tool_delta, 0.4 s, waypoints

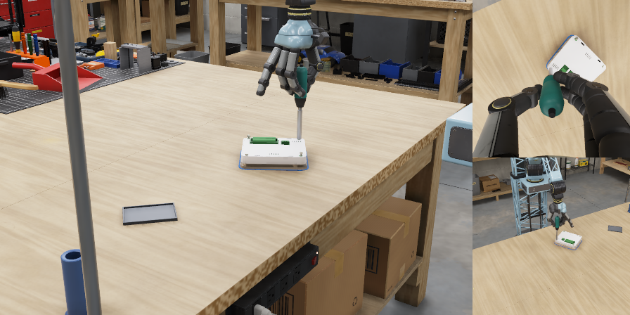R 160 421 1597, 1 100 -3, -84 -1 -55, 22, tips 0 -24 174, 30 12 177, 0 21 177, -30 99 175. Camera 602, 0 36 93, 100 1 0

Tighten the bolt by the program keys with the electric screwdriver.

R497506480499500499485t500527488i500478489m500475489r500500500
